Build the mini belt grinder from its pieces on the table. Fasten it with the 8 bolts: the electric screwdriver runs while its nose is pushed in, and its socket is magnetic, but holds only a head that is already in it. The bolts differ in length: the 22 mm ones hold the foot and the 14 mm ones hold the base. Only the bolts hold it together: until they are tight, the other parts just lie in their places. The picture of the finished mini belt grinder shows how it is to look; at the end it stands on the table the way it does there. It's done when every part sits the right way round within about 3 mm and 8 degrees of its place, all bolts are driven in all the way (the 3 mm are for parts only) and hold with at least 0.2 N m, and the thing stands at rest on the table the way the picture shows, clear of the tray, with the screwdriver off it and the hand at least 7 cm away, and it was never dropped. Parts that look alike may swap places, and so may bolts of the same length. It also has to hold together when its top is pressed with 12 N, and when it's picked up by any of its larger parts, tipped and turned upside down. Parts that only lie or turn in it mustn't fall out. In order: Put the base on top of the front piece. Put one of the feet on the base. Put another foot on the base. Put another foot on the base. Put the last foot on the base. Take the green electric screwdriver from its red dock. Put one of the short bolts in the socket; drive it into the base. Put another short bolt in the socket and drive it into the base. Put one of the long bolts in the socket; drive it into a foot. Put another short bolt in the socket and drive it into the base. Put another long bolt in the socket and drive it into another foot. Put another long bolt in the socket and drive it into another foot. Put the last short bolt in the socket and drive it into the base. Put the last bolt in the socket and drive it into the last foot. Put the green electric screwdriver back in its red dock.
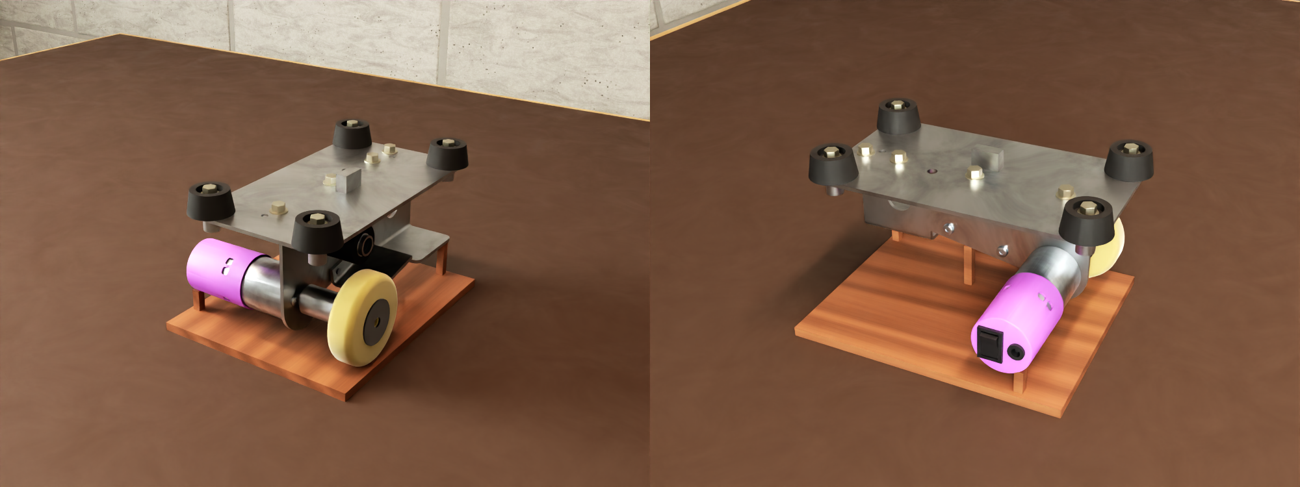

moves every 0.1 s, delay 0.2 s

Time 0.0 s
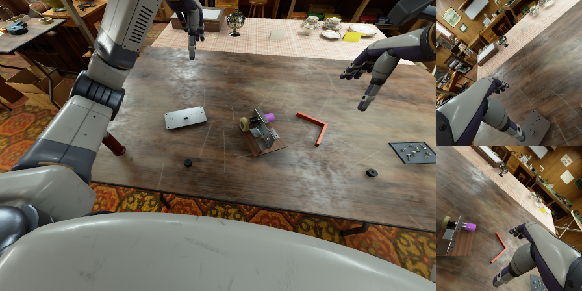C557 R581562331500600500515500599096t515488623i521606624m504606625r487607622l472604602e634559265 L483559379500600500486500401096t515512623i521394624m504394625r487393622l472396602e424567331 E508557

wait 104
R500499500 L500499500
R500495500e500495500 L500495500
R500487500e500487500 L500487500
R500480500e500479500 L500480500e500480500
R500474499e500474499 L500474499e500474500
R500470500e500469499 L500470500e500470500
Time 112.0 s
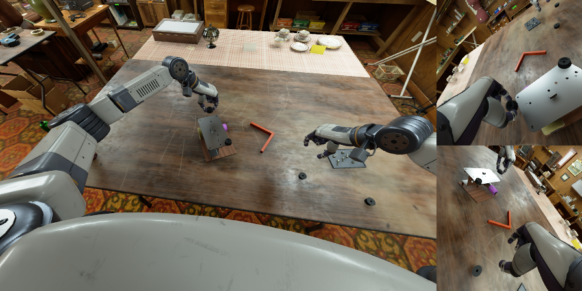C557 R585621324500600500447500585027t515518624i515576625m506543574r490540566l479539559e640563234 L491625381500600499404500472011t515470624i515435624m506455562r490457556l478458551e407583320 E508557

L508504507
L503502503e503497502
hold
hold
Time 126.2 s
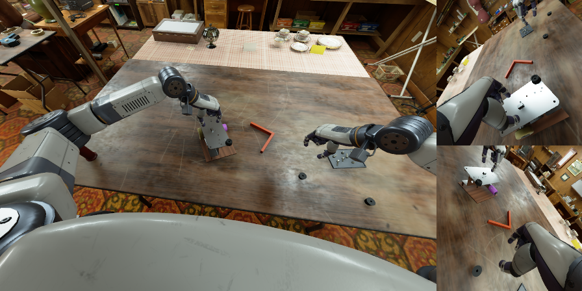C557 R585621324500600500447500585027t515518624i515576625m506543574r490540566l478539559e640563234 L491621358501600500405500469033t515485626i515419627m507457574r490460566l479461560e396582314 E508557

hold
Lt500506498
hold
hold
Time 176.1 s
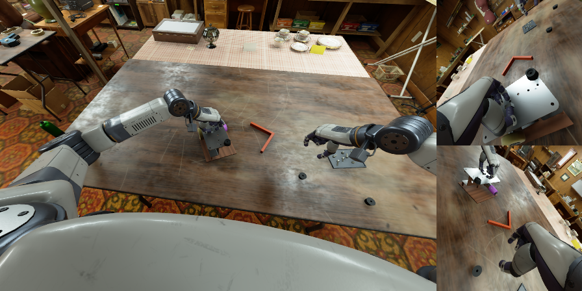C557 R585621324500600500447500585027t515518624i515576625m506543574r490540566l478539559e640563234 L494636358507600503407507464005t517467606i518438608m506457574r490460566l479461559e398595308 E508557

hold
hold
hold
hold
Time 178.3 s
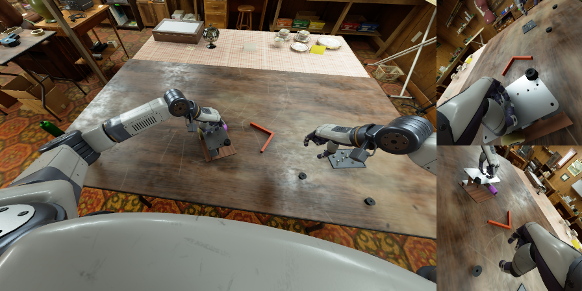C557 R585621324500600500447500585027t515518624i515576625m506543574r490540566l478539559e640563234 L494636358506600503407507464006t518468606i518438607m506457574r490460566l479461559e398595308 E508557

Lt500499500
hold
L499500500
L499498500
L499497500
L499495500
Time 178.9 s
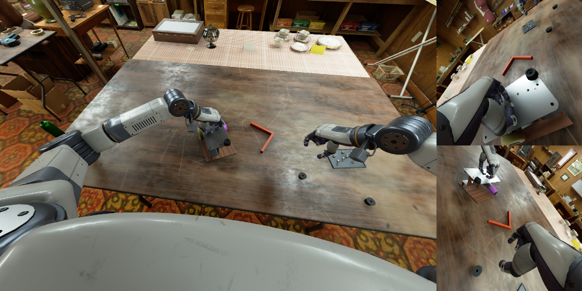C557 R585621324500600500447500585027t515518624i515576625m506543574r490540566l478539559e640563234 L494636358506600503407507464005t517468606i518438607m506457574r490460566l479461559e398595308 E508557

L499493500
L500491500
L500490499t500500499
L500487499
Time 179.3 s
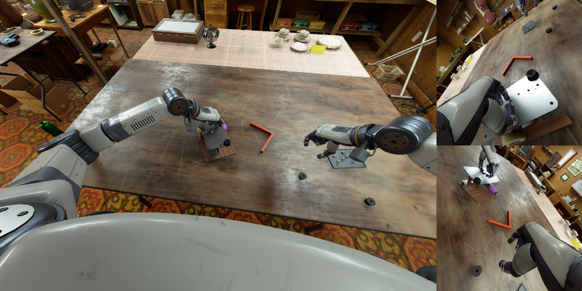C557 R585621324500600500447500585027t515518624i515576625m506543574r490540566l478539559e640563234 L493635357506600503407507464005t518467607i518438607m506457574r490460566l479461559e397594307 E508557

L500481501t500501500i500499500
L498478509500501501500
L495480520499502501500
L492486533499503501500
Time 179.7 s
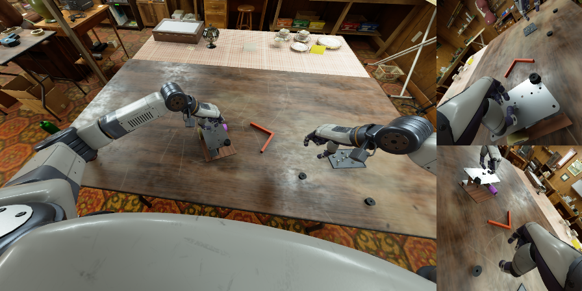C557 R585621324500600500447500585027t515518624i515576625m506543574r490540566l478539559e640563234 L493629358507600503407507464005t518467606i518438607m506457574r490460566l479461559e397592309 E508557

L491494543499503501500
L490499548500503502500
L489499548500504502500
L489498548500504502500
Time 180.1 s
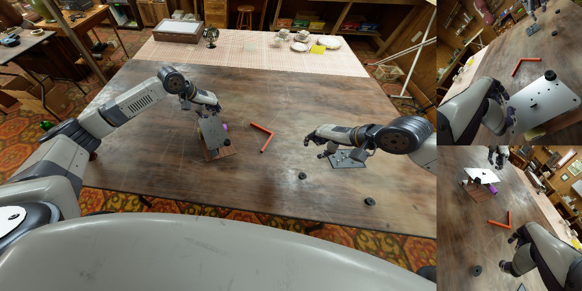C557 R585621324500600500447500585027t515518624i515576625m506543574r490540566l478539559e640563234 L490623370505600502406505468006t518468606i518437608m506457574r490460566l479461559e401588314 E508557

L489499548500504501500
L490500547500503502500
L490500545500503502500
L491499541500503502500
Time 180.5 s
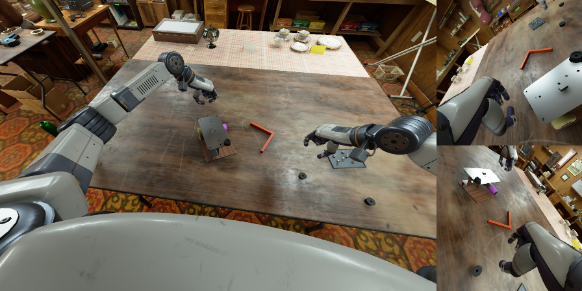C557 R585621324500600500447500585027t515518624i515576625m506543574r490540566l478539559e640563234 L486623390503600501404503473006t518468606i518437608m506457574r490460566l479461559e412585322 E508557

L491499537500503502500
L493499529
L494499523501501501500
L495500517501501501500
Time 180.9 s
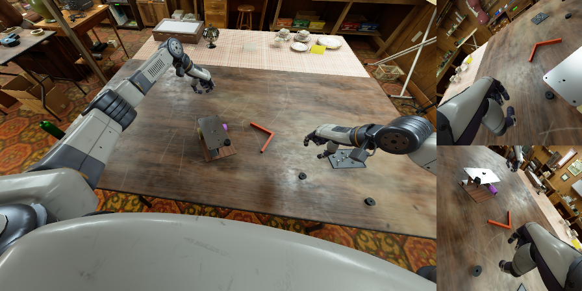C557 R585621324500600500447500585027t515518624i515576625m506543574r490540566l478539559e640563234 L482622407501600500403501478006t518468606i518437608m506457574r490460566l479461559e429577329 E508557

L497500510
L499500504500500501500
hold
hold
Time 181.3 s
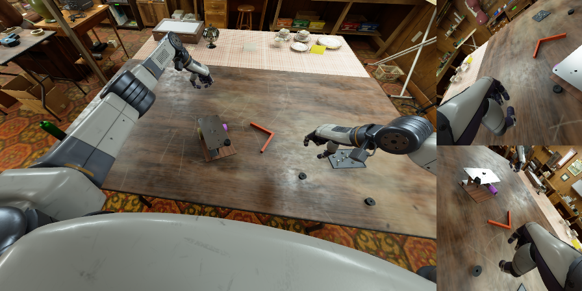C557 R585621324500600500447500585027t515518624i515576625m506543574r490540566l478539559e640563234 L481622414501600500402501479006t518468606i518437608m506457574r490460566l479461559e444568333 E508557

hold
hold
hold
hold
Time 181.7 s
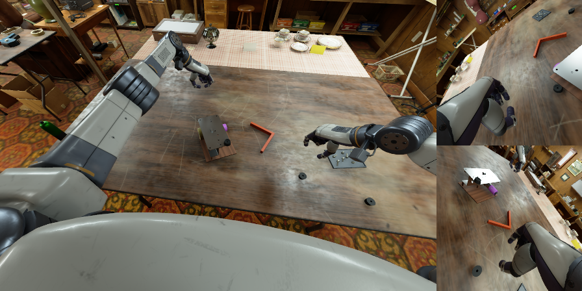C557 R585621324500600500447500585027t515518624i515576625m506543574r490540566l478539559e640563234 L480622414500600500402500479006t518468606i518437608m506457574r490460566l479461559e446566333 E508557

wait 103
Li500500501
Lt500503504i499496506
Lt500515514i497483515
Lt501531517i497467516
Lt500535513i499463509
Lt498528504
Lt497515499
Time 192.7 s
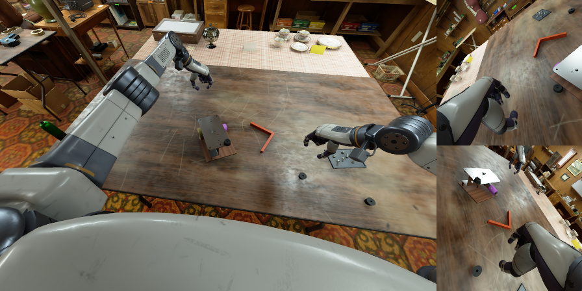C557 R585621324500600500447500585027t515518624i515576625m506543574r490540566l478539559e640563234 L480622414500600500402500479029t518482619i515420623m506457574r490460566l479461559e446566333 E508557

Lt498507498
Lt499504499
hold
L501500498t500483501i500511501
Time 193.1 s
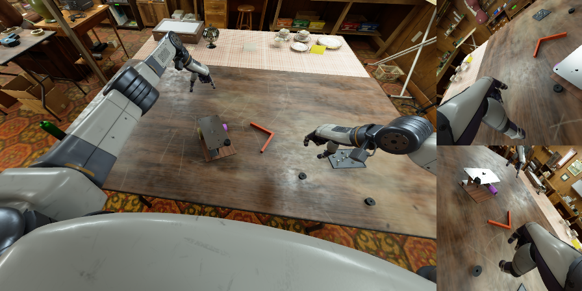C557 R585621324500600500447500585027t515518624i515576625m506543574r490540566l478539559e640563234 L480622414500600500402500479069t516510623i515395624m506457574r490460566l479461559e446566333 E508557

L504500492499500500500t500483502
L505501487498499499500i500513501
L507502481497499499500t500490499i500513500
L510502478496499499500t500489499i500513500e473517493
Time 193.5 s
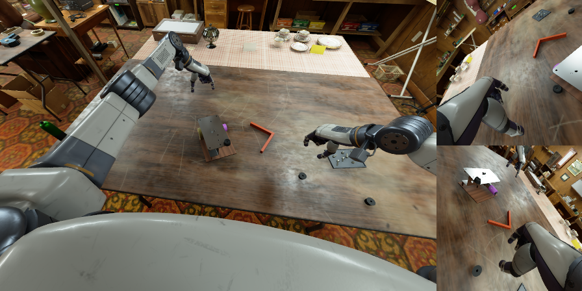C557 R585621324500600500447500585027t515518624i515576625m506543574r490540566l478539559e640563234 L481622413500600500402500479054t515499625i515404625m506457574r490460566l479461559e441569333 E508557

L511504476494498498500t500489500i500512500
L510506478492497497500t500495500i500504500
L509510480490497497500t501484498i501515498m500500498r500500498l500500499
L508512481489496497500t502471493i503528493m500500497r500500497l500500497
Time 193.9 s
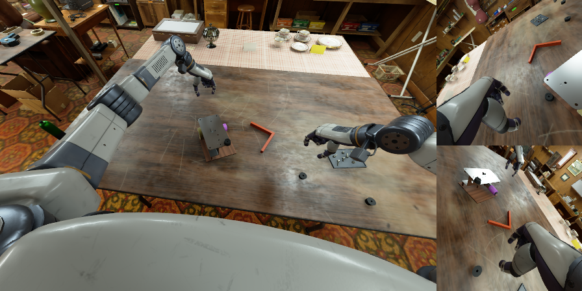C557 R585620324500600500447500585027t515518624i515576625m506543574r490540566l478539559e640563234 L485622404501600494403500477034t515487624i516419625m506457574r490460566l479461559e430576330 E508557

L508512482489496497500t503463489i504535489m500500497
L507510485491497497500t499510502i498491502m500500502r500500502l500500501
L505508488493498498500t498522505i497478506m500500502r500500502l500500502
L504506491494498499500m500500502r500500503l500500503
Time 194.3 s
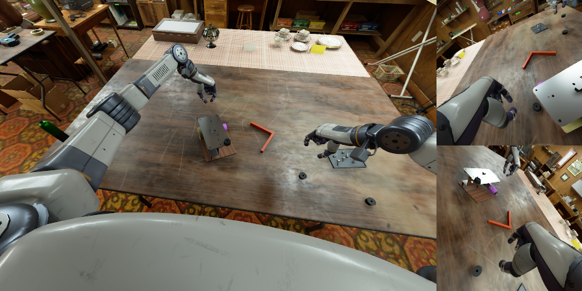C557 R585620324500600500447500585027t515518624i515576625m506543574r490540566l478539559e640563234 L488627395506598480404500472000t517460619i518446620m506457571r490460563l479461557e428581328 E508557

L502504494m500500501r500500501
hold
hold
hold
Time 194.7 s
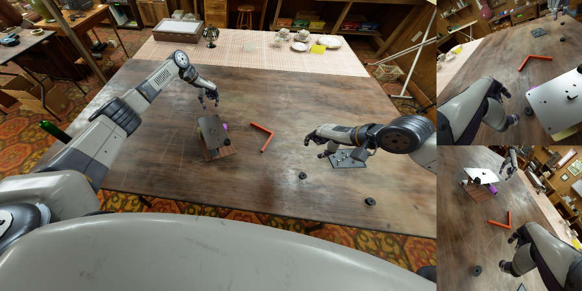C557 R585620324500600500447500585027t515518624i515576625m506543574r490540566l478539559e640563234 L490629391508596472405499469026t515482624i515424626m506457573r490460566l479461560e428584327 E508557

hold
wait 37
L501505499
L502514498
L503521496
